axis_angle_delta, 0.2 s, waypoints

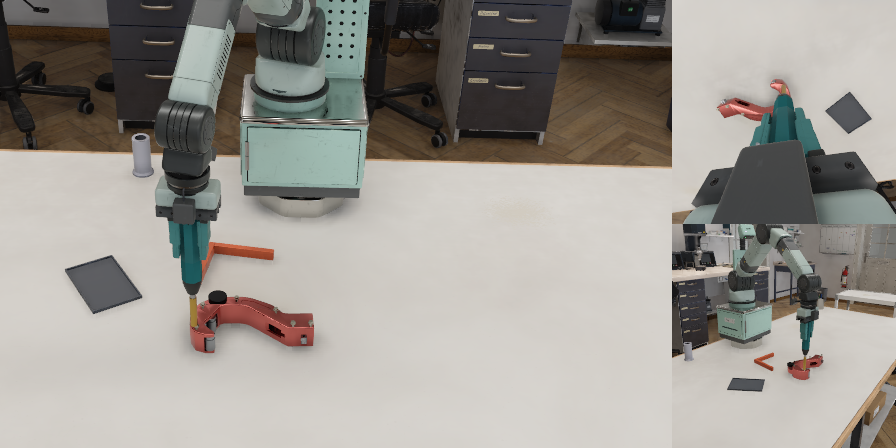R 514 -187 216, 0 0 -100, -9 -100 0, 32. Camera 1730 -38 1091, -83 6 -56, 4 100 5

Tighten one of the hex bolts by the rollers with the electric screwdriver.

position: 0.0 0.2 -0.2; rotation: 0.95 -0.26 0.15 0.5; gripper: 0.0
